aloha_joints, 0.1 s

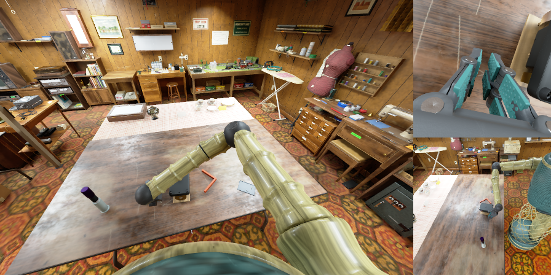R joints 87 -3 61 105 53 72 -66, 562 259 847, 42 5 -91, 13 -99 1, 14. Torso joints 781. Camera 137 -5 1640, 77 -5 -63, -6 -100 0
[1.514, -0.056, 1.061, 1.825, 0.921, 1.252, -1.148, 0.12, 0.781]

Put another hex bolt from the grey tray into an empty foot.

[1.507, -0.056, 1.056, 1.817, 0.922, 1.243, -1.153, 0.12, 0.782]
